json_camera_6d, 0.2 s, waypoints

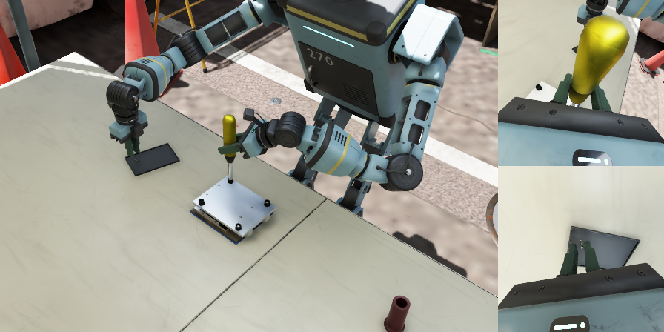R -357 -48 1688, 0 74 67, 59 -54 60, 14. L -62 -57 1501, -80 17 57, 37 -61 70, 35. Base. Camera 1136, 0 -74 -67
{"right": {"position": [-0.357, -0.048, 1.688], "rotation": [-0.809, -0.395, 0.435, 0.588, -0.542, 0.600], "gripper": 0.014}, "left": {"position": [-0.062, -0.057, 1.501], "rotation": [-0.469, -0.772, -0.430, 0.370, -0.613, 0.698], "gripper": 0.035}, "base": [0.000, 0.000, 0.000]}

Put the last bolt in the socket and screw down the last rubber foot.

{"right": {"position": [-0.357, -0.040, 1.695], "rotation": [-0.798, -0.405, 0.447, 0.603, -0.535, 0.592], "gripper": 0.010}, "left": {"position": [-0.062, -0.053, 1.504], "rotation": [-0.477, -0.768, -0.427, 0.369, -0.616, 0.696], "gripper": 0.025}, "base": [0.000, 0.000, 0.000]}
